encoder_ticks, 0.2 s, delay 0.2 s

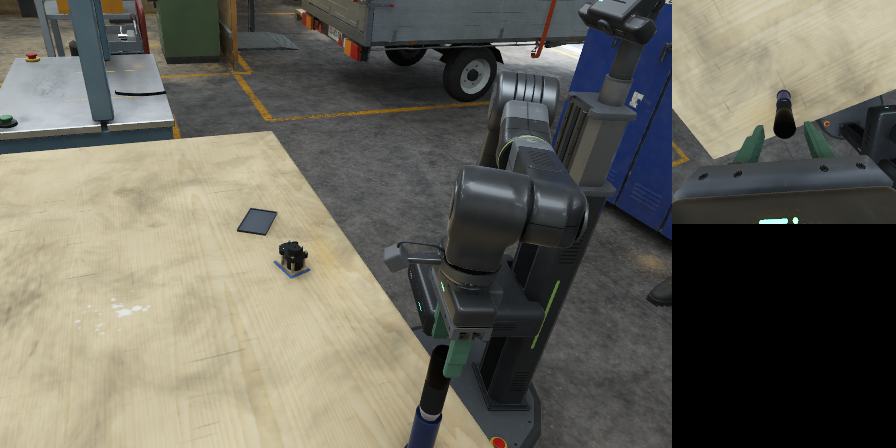R joints -73 38 44 0 98 -107, 292 548 1005, 0 -1 -100, 0 -100 1, 56. Torso joints 280. Base. Camera 494 1000 1488, -8 -84 -54, -100 5 6
1213,2484,2545,2047,3165,836,56,280,0,0,2048

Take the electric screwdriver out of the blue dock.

1212,2488,2638,2046,3063,837,46,280,0,0,2048
